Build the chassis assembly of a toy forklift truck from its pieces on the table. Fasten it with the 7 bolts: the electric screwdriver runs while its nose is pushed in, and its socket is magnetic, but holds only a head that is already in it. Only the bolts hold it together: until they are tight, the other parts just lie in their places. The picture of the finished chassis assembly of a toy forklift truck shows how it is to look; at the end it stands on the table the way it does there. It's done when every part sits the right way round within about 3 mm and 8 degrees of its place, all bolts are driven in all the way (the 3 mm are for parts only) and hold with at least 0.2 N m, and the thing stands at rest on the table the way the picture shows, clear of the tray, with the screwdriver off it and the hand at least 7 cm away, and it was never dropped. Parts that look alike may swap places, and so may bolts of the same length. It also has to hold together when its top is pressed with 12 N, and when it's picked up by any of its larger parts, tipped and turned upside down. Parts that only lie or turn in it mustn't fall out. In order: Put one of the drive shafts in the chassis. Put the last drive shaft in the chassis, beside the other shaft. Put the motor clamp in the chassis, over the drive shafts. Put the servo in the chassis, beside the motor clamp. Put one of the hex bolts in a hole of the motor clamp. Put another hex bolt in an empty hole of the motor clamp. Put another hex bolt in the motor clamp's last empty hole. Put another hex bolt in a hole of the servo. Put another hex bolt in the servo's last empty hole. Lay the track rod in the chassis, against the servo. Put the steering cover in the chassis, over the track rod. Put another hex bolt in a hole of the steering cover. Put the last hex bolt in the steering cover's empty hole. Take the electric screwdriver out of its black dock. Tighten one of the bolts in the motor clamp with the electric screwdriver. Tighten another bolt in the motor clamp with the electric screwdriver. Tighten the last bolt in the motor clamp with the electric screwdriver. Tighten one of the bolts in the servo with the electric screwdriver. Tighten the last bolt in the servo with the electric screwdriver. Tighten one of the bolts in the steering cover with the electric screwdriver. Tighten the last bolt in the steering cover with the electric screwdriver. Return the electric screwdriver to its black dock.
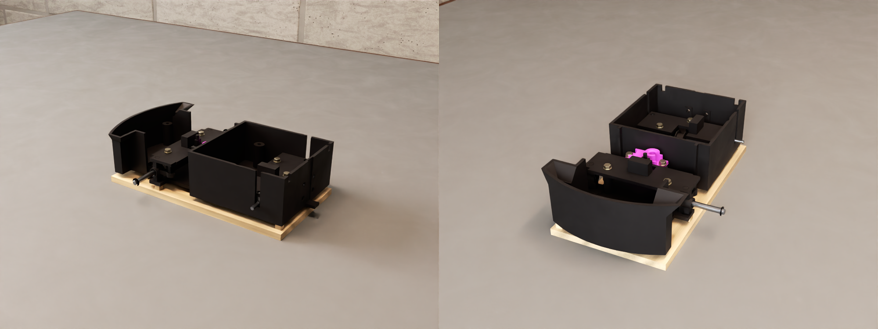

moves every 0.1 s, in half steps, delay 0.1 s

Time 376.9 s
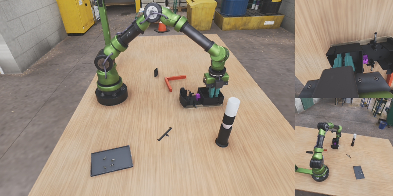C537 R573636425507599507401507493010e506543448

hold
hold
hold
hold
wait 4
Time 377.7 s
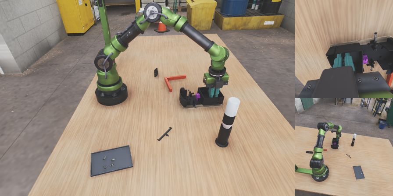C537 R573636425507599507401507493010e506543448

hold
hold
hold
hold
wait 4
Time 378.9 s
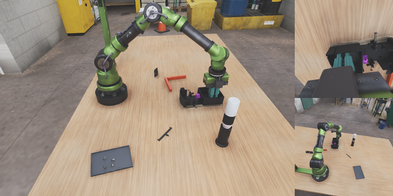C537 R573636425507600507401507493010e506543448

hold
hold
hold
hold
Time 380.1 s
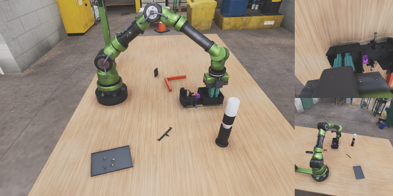C537 R573636425507600507401507493010e506543448

hold
hold
hold
hold
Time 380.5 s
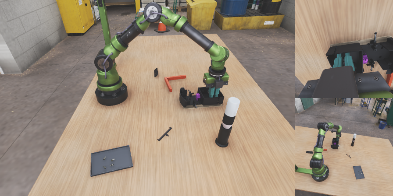C537 R573636425507600507401507493010e506543448

hold
hold
hold
hold
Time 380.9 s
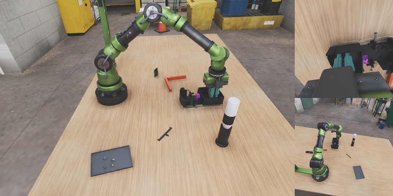C537 R573636425507600507401507493010e506543448

hold
hold
hold
hold
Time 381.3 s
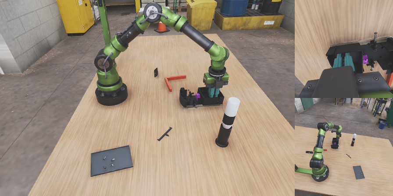C537 R573636425507600507401507493010e506543448

hold
hold
hold
hold
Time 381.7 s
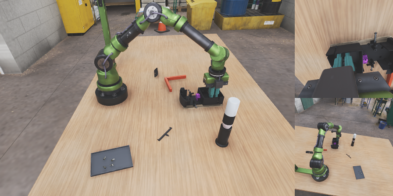C537 R573636425507600507401507493010e506543448

hold
hold
hold
hold
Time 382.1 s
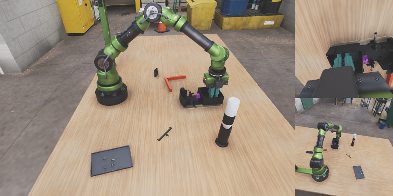C537 R573636425507600507401507493010e506543448

hold
hold
hold
hold
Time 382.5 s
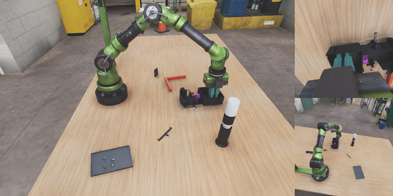C537 R573636425507600507401507493010e506543448

hold
hold
hold
hold
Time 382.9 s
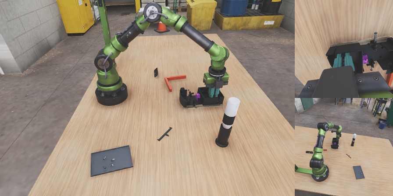C537 R573636425507600507401507493010e506543448

hold
hold
hold
hold
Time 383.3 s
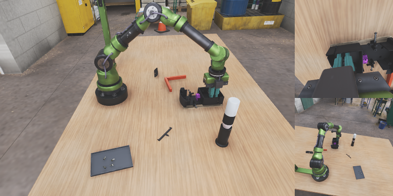C537 R573636425507600507401507493010e506543448

hold
hold
hold
hold
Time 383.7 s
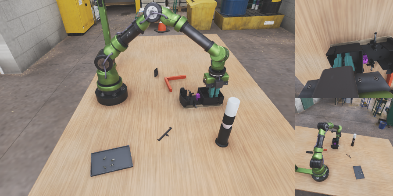C537 R573636425507600507401507493010e506543448

hold
hold
hold
hold
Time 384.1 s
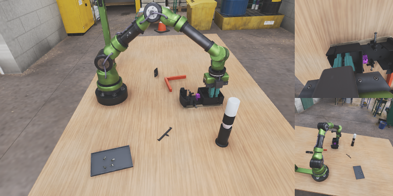C537 R573636425507600507401507493010e506543448

hold
hold
R500490500
R500470500
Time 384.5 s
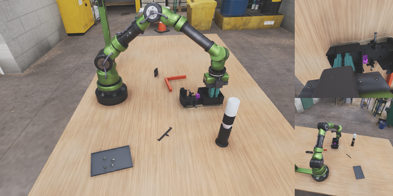C537 R573636425507600507401507493010e506543448

R496456491
R483464477497502501500
R465476459
R449482439499504502500
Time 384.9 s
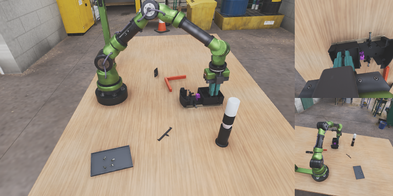C537 R570629422506600506400507494010e501539447

R435486422499504502516
R426494417499504502500
R425500419499506502500
R427502425499506502500
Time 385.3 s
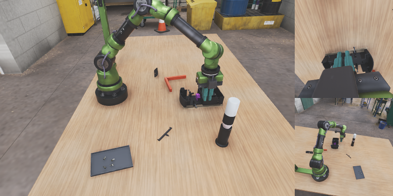C537 R556626406506600506400506497010e495533441

R426502431499506502500
R422504433499506502500
R419504434499506502500
R416506437498506504500
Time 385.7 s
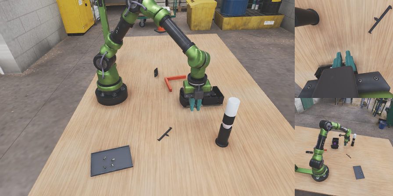C537 R540627391505600505400505501026e489530435

R415508439498506504500
R414510440499506502500
R412510444499506502500
R410508447498506504500
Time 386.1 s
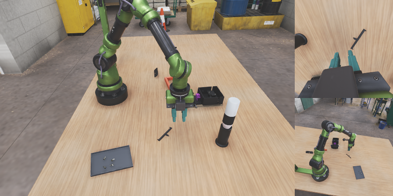C537 R521629378504600504400504506026e484528429

R411508450498506504500
R412508453499506502500
R410510456499506502500
R405514456497508501500
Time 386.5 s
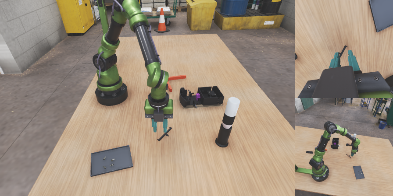C537 R502631367503600503401502510026e479527424

R402516459496508503500
R402516463498506504500
R402518468499506502500
R400522471499508502500
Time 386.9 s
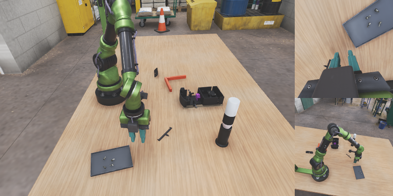C537 R481634359501600501401501515026e474528417

R400526471498508504500
R406528472498506504500
R422528476497504501500
R448526483
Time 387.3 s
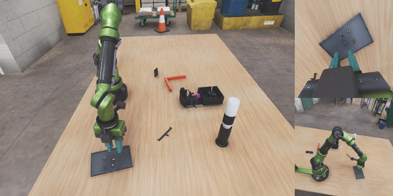C537 R463639354500600501402500520026e470530411

R472518492499502502500e505514482
R490508497
R498502499
hold
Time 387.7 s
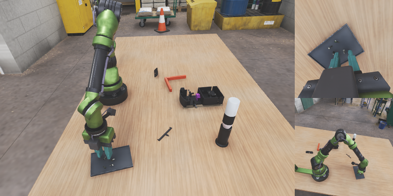C537 R455643351500600500402500521026e469532407

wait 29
R500500500500500500486
R499504502
R497508501e509506496
R497510501
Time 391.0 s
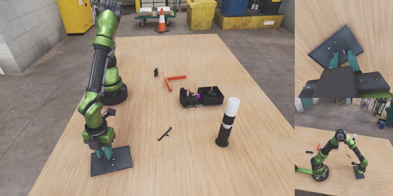C537 R455643352500600500402500521026e469533407

R500508500e512508495
R500506500
R500504500
R500502500
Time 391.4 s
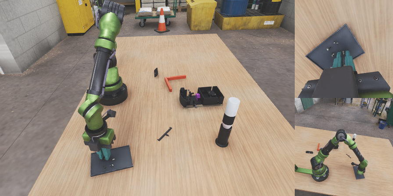C537 R455645352500600500402500521012e471534406

hold
R500500500500498500488
hold
hold
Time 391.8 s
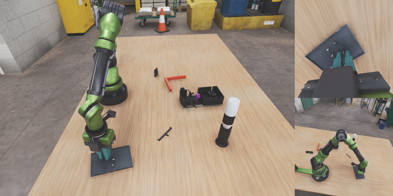C537 R455645352500600500402500520012e471534405

hold
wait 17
R502498501
R502494501
R502486501
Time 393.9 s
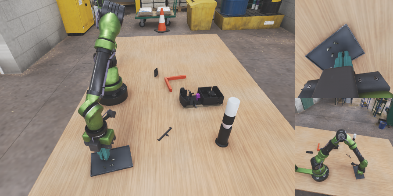C537 R455645352500600500402500520006e471534406

R504476500500498500500
R514468503500494500500
R537464511500480500500
R560462519500468500500
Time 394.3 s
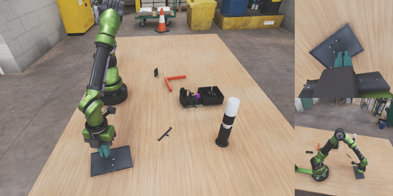C537 R457639352500600500401500517006e471530411

R581462530500456500500
R593466538502448501500
R597474543502446501500
R596480545501446498500
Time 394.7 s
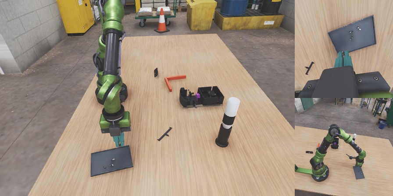C537 R472632358499600499401499488006e472526419

R594484553501444498500
R589486559500442500500
R585488566500442500500
R580490570501442498500
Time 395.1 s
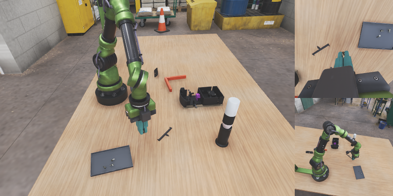C537 R495628371500600499417499444006e473523429

R574492574502442501500
R567492579502442501500
R563492586500442500500
R562494592501440498500
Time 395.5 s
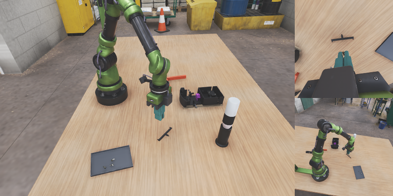C537 R510626387500600500449500414006e472521436

R558496595501440498500
R553498596502440501500
R547500602500438500500
R541500610501438498500
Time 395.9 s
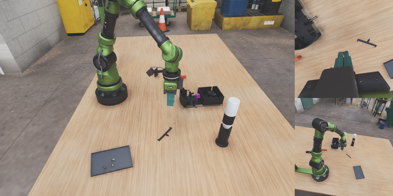C537 R522626408499600500492500400006e471520441

R531502612500438500500
R522504612502438501500
R513502611502438501500
R507504610501436498500
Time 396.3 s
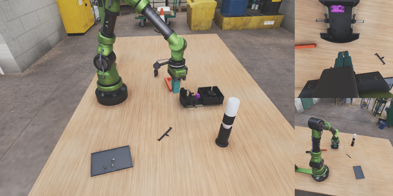C537 R529626432500600500538500407006e470519446

R497510612501436498500
R488516612502436501500
R480522610502436501500
R476528600500440500500
